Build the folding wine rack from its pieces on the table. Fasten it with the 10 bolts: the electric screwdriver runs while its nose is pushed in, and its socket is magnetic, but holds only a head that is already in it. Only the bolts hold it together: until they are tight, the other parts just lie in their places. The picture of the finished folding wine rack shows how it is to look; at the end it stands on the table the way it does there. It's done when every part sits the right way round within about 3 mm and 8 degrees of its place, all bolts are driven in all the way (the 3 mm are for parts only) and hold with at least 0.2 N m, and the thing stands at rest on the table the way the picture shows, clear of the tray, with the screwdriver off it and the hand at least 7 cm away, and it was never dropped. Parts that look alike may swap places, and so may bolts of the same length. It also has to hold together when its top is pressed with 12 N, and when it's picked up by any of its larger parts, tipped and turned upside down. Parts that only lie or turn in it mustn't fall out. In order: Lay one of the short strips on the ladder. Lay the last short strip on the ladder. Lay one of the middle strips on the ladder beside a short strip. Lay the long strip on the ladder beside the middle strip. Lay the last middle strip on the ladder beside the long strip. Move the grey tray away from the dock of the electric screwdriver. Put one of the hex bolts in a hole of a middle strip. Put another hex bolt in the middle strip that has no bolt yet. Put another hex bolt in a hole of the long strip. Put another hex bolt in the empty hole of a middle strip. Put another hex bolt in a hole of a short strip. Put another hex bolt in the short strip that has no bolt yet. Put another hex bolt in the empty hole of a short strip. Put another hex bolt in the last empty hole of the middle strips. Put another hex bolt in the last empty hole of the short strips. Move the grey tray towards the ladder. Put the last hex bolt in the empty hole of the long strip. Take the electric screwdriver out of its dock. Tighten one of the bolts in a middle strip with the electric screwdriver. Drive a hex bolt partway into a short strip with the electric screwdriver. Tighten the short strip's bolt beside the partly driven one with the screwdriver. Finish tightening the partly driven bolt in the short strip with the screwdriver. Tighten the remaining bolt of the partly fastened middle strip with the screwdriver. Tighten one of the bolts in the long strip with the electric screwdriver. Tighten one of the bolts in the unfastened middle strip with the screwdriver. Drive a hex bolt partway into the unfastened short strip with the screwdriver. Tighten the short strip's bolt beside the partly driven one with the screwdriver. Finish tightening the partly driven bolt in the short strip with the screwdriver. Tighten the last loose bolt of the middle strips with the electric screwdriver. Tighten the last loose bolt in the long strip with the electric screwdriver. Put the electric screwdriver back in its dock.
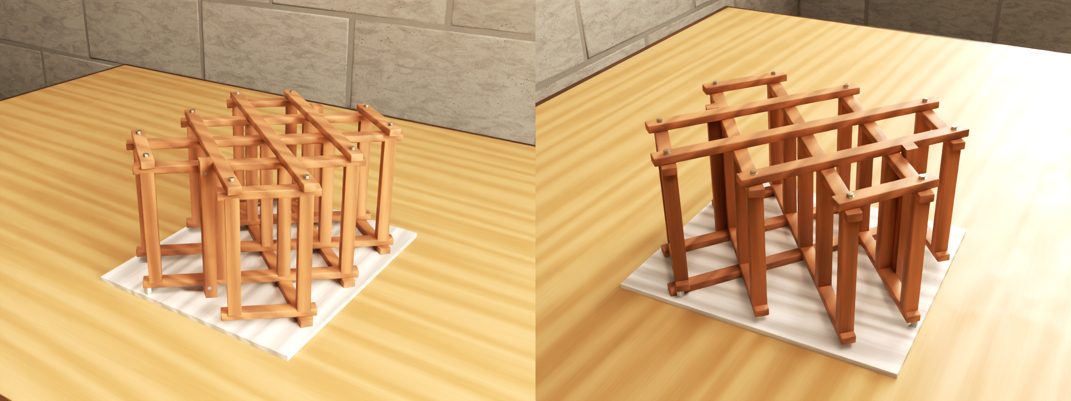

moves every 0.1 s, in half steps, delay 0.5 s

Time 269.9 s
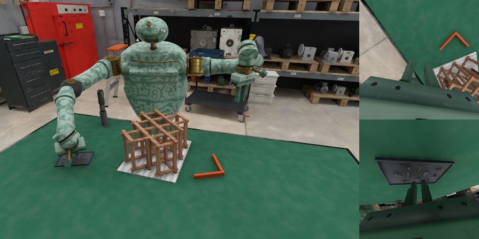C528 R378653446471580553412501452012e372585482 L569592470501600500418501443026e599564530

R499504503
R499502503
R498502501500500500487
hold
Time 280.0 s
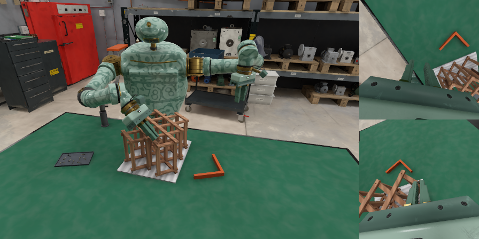C528 R479609415565571473461500408006e393593478 L569592470501600500418501443026e599565530

R501504502
hold
R499502503
hold
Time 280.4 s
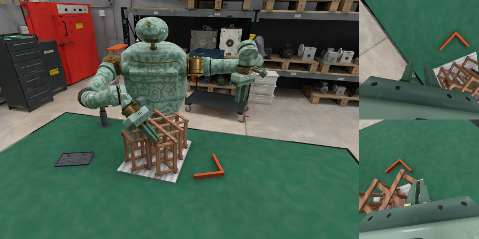C528 R479611415565570472461500408006e393594478 L569592470501600500418501443026e599565530

R499500498
R501498497
R504498501
hold
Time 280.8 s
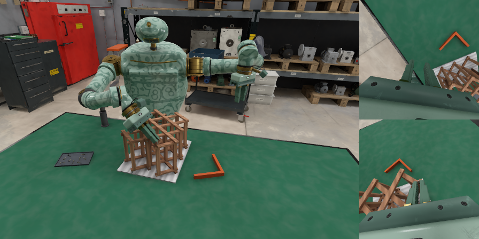C528 R479612415565570472461500408006e393595478 L569592470501600500418501443026e599565530

R503498503
R499498504
R498500501
hold
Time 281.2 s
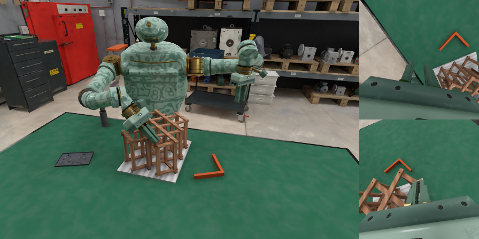C528 R479612415565571473461501408006e394595478 L569592470501600500418501443026e599565530

hold
R500500500
hold
hold
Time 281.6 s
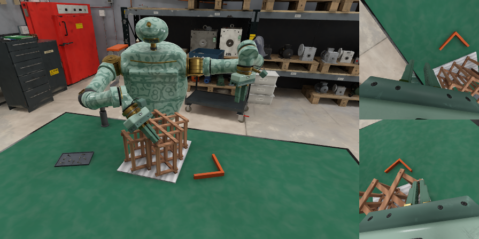C528 R479612415565570472461500408006e394595478 L569592470501600500418501443026e599565530

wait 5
R500500500500500500514
R500500500500500500507
hold
hold
hold
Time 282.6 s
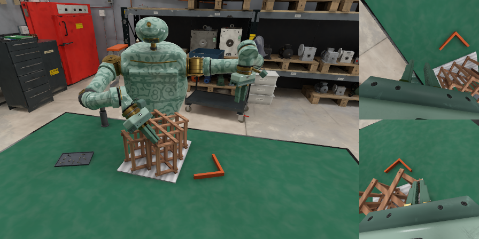C528 R479613415565571473461500408006e394595478 L569592470501600500418501443026e599565530

hold
hold
hold
hold
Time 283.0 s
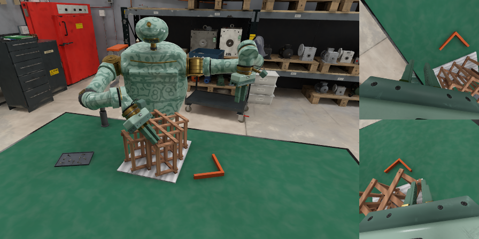C528 R479613415565571473461501408013e394595478 L569592470501600500418501443026e599565530

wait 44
R499496503
R497488503
R489476506
R475460513499500504500
R462448519499500509500
R452454527500498519500
R446472529501496529500
R444484529501496534500
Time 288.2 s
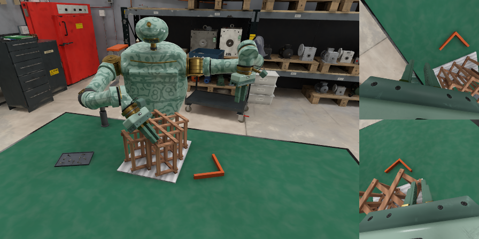C528 R479611415565571473461501408013e393595478 L569592470501600500418501443026e599565530

R445492531501494535500
R445500531502494537500
R443506532502494537500
R445508531504494537500
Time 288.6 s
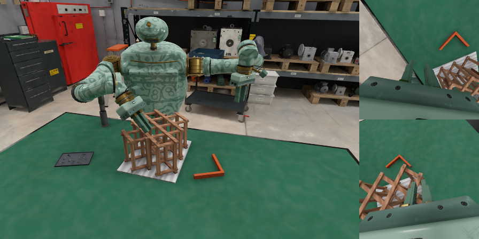C528 R469602420556578473462495408013e386585478 L569592470501600500418501443026e599565530

R445510531505492539500
R446510529506492538500
R448508526506492536500
R445510525506494536500
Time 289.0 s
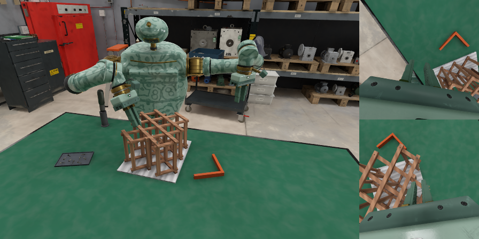C528 R459601426537589475467487406013e382577478 L569592470501600500418501443026e599565530

R444514527508494537500
R443518530510492537500
R443520530510492535500
R440522529510492535500
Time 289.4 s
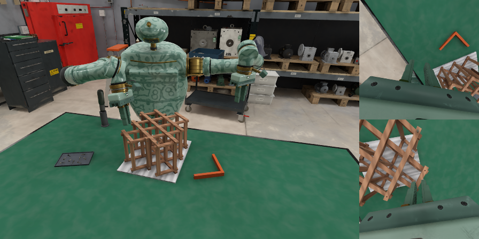C528 R446604433511597479478482404013e379566479 L569592470501600500418501443026e599565530

R438526527510494537500
R437530526512494534500
R435536526513494533500
R432544525513494533500
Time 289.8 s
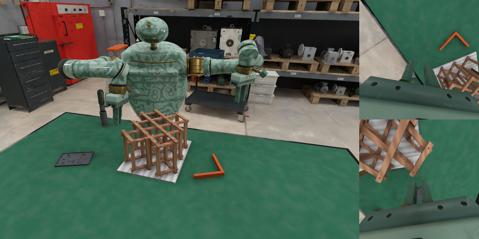C528 R435607438489598484486483402013e378561480 L569592470501600500418501443026e599565530

R432554523513494532500
R432566523512496528500
R436572522510496522500
R439574519508496516500
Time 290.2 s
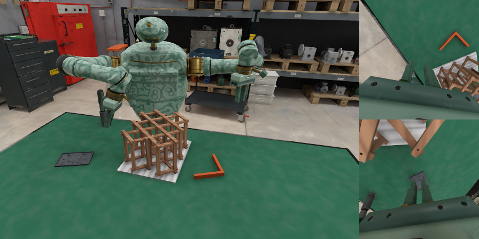C528 R422613443466593491495488401013e377557482 L569592470501600500418501443026e599565530

R444572517506498513500
R451570510503500508500
R457566504501500504500
R465556501
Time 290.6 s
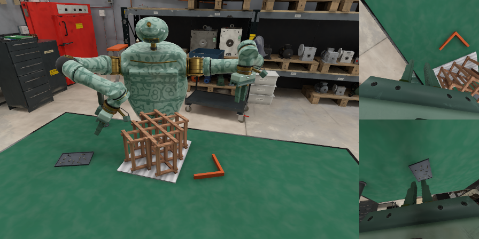C528 R405628449445583497501498400013e375560482 L569592470501600500418501443026e599565530

R477542501
R486528503
R492516503
R496508501
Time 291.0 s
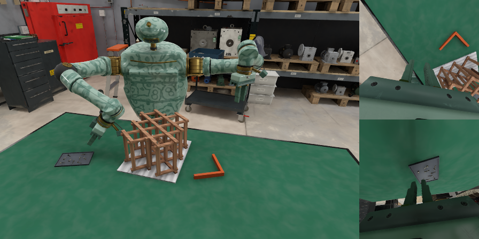C528 R396642451440580499502501400013e371566482 L569592470501600500418500443026e599565530

hold
hold
hold
hold
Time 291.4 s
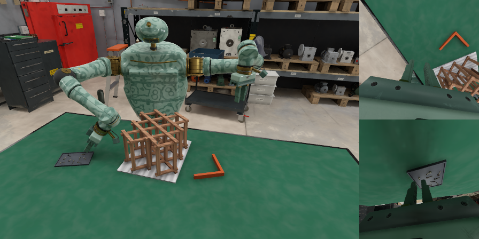C528 R391650451440580500502501400013e368573483 L569592470501600500418501443026e599565530

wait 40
R498498501500500500503
R496500499
R489502499500502500500
R484506501500504500496
R484508501500506500500
R485508501500506500500
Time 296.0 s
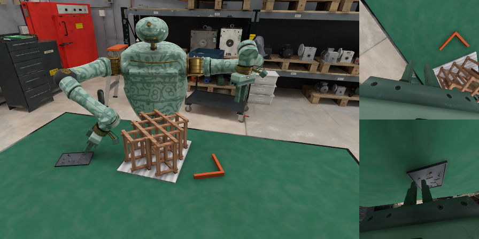C528 R391651451440580499502501400013e368573483 L569592470501600500418501443026e599565530

R490508501500506500500
R492510501
R494510500
R496508501
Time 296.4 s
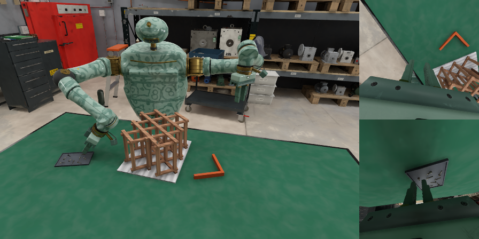C528 R388652451440580501500501400012e367574484 L569592470501600500418501443026e599565530

R498506501
R498504501
R498504501
R501504502
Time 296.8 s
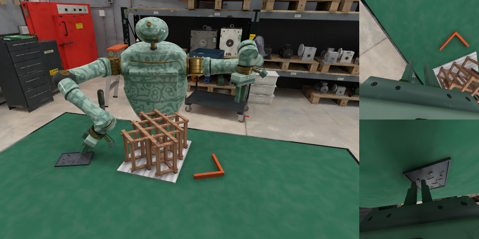C528 R386654451440580503497501400012e366575484 L569592470501600500418501443026e599565530

hold
hold
R501502502500500500500
R501502502500500500488
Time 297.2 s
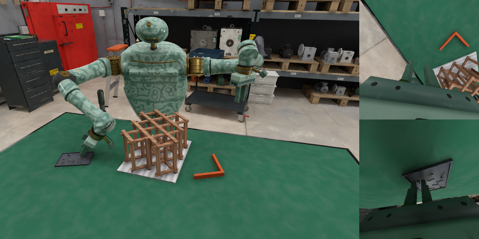C528 R386655451440580503497501400012e366576484 L569592470501600500418501443026e599565530

hold
hold
hold
hold
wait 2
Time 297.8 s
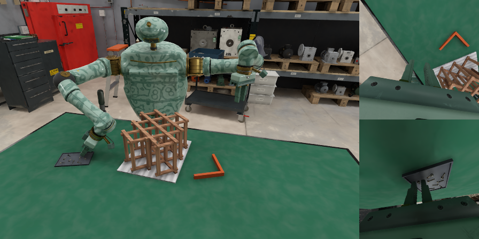C528 R386656451439579503497501400006e366577484 L569592470501600500418501443026e599565530

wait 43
R500500500
R501492502
R501478502
R503454503
R508434504501500497500
R520418508502500493500
R530412515504500488500
R542414524507498483500
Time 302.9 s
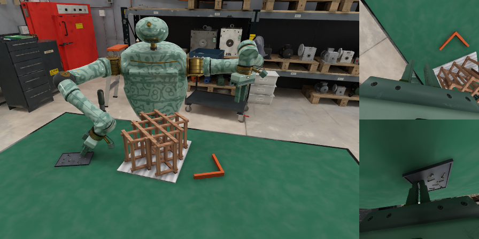C528 R386655451439580503497501400006e366576484 L569592470501600500418501443026e599565530

R553426531509498476500
R562436534509498472500
R566446533510496467500
R567454530510496467500
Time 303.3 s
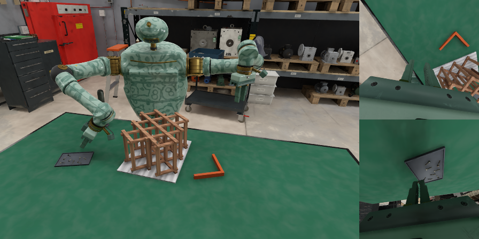C528 R388642452442581503497501400006e364568486 L569592470501600500418501443026e599565530

R567458530509496465500
R570462531509496465500
R570466531509496463500
R570470531507496464500
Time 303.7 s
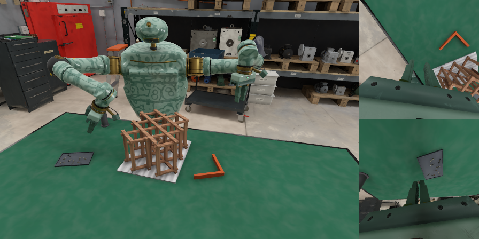C528 R399626457456589506500507400006e362560489 L569592470501600500418501443026e599565530

R567470530507494464500
R566472533507494464500
R567474535504496463500
R568478534504496463500
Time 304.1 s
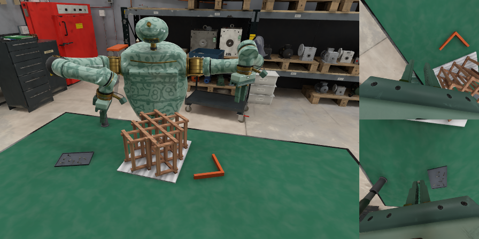C528 R415616465481598511507513401006e360561490 L569592470501600500418501443026e599565530

R567480530504496463500
R567482530504496463500
R570484533502496463500
R572486537502494463500
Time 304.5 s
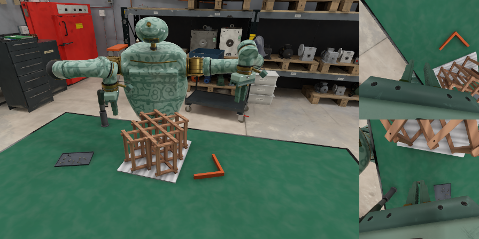C528 R429609471507599515514514402006e359567489 L569592470501600500418501443026e599565530

R569486536502494463500
R568486534502496463500
R566488533500498464500
R562494528499498466500
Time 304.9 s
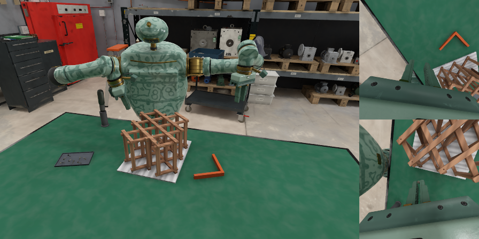C528 R442606477528594518520512403006e360573488 L569592470501600500418501443026e599565530

R555502526499498471500
R543512521501498478500
R530520513500500487500
R515520506500500494500
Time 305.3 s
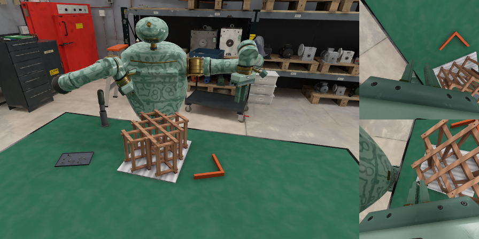C528 R456603484550584520526507404006e363582487 L569592470501600500418501443026e599565530

R504516501
hold
R500502500
hold
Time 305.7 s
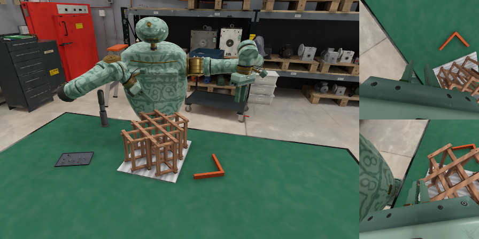C528 R468603490566572521529501404006e366592487 L569592470501600500418501443026e599565530

hold
hold
hold
hold
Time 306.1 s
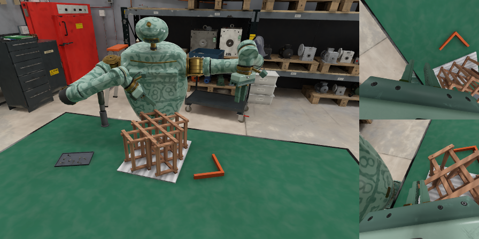C528 R470606490568570521529500404006e366595488 L569592470501600500418501443026e599565530

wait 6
R501502502
R501506502
R501510502
R501510502
R501510502
R503510501
R503510501
R503510501
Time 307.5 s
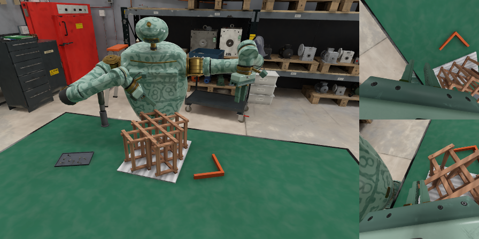C528 R470607490568570521529500404006e366596488 L569592470501600500418501443026e599565530

R501508502
R501506502
R498506501
R499504503
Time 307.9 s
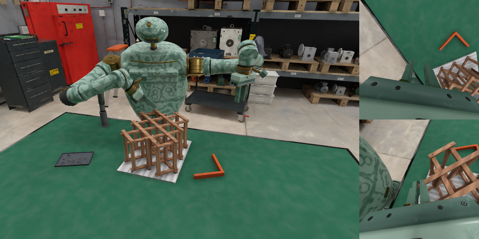C528 R470609490568570521529500404006e366597488 L569592470501600500418501443026e599565530

R499502503
hold
R498502501
R500502500
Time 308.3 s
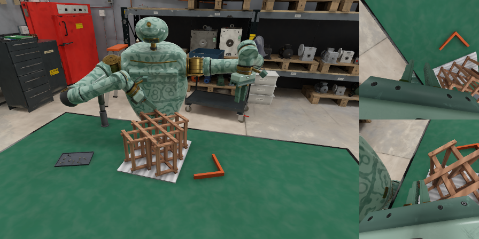C528 R471612490568571521529500404006e366598489 L569592470501600500418501443026e599565530

R502502499
hold
R503500501
R499498504
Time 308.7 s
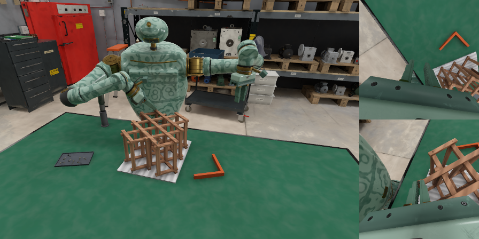C528 R470612490568571521529500404006e366599489 L569592470501600500418501443026e599565530

R499500503
R498500501
hold
R500500500
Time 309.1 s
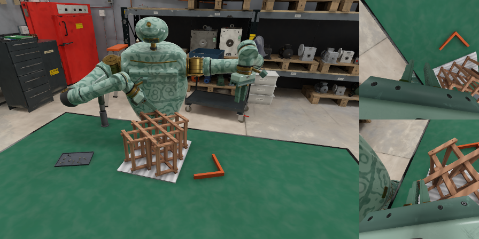C528 R471613490568570521529500404006e366599489 L569592470501600500418501443026e599565530

R502502499
R501502502
hold
hold
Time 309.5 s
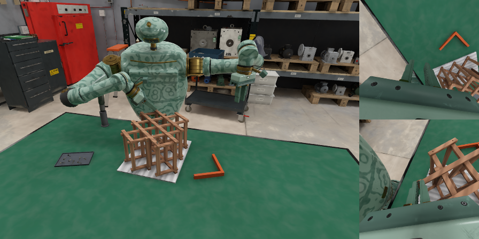C528 R470613490568570521529500404006e366599489 L569592470501600500418501443026e599565530

hold
hold
hold
hold
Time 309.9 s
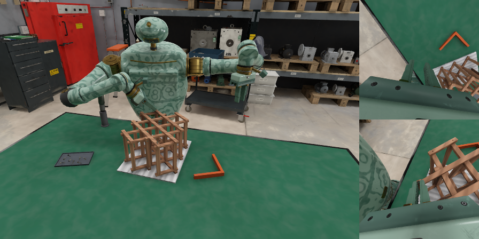C528 R471613490568571521529501404006e366599489 L569592470501600500418501443026e599565530

R500498500500500500514
R500498500500500500507
hold
hold
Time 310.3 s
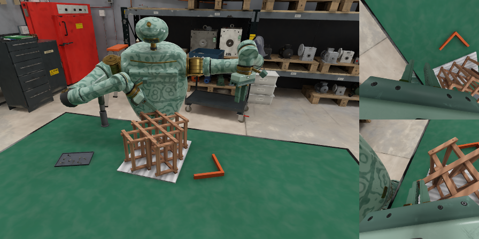C528 R471613490568571521529500404006e366599489 L569592470501600500418501443026e599565530

hold
hold
hold
hold
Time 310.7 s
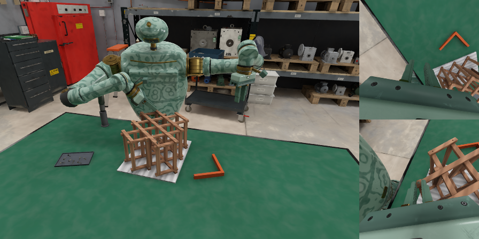C528 R471613490568571521529500404013e366599489 L569592470501600500418501443026e599565530

hold
hold
hold
hold
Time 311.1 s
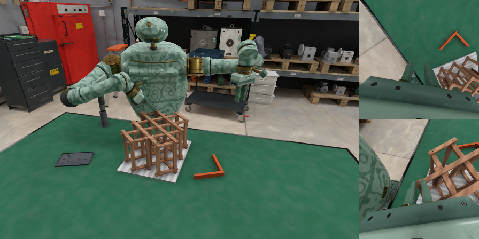C528 R471613490568571521529500404013e366599489 L569592470501600500418501443026e599565530

hold
hold
hold
hold
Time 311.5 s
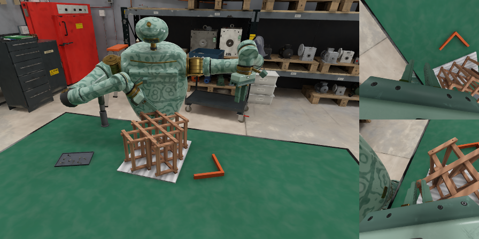C528 R471613490568571521529500404013e366599489 L569592470501600500418501443026e599565530

hold
hold
hold
hold
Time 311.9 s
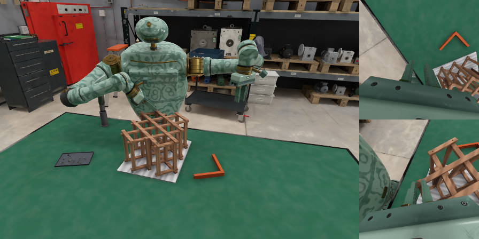C528 R471613490568571521529500404013e366599489 L569592470501600500418501443026e599565530

hold
hold
hold
hold
